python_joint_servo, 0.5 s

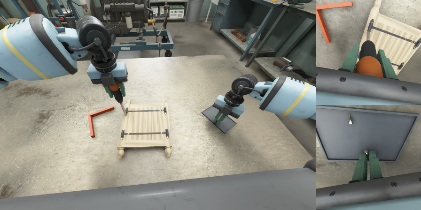R joints 98 61 -84 99 -87 82 80, 460 -326 777, -18 18 -97, -69 -72 0, 7. L joints 122 30 -86 95 -87 95 69, 524 126 946, 0 0 -100, 5 -100 0, 37. Torso joints 374. Base. Head -5 52. Camera 201 -6 1269, 61 -5 -79, -9 -100 0
right.servo_j([1.714, 1.067, -1.462, 1.733, -1.523, 1.425, 1.393])
right.gripper.move(0.007)
left.servo_j([2.137, 0.521, -1.495, 1.664, -1.512, 1.666, 1.198])
left.gripper.move(0.037)
torso.move(0.374)
base.move(0.000, 0.000, 0.000)
head.move(-0.087, 0.906)

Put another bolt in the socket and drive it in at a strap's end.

right.servo_j([1.712, 1.063, -1.463, 1.727, -1.524, 1.423, 1.391])
right.gripper.move(0.000)
left.servo_j([2.138, 0.520, -1.494, 1.662, -1.509, 1.669, 1.197])
left.gripper.move(0.000)
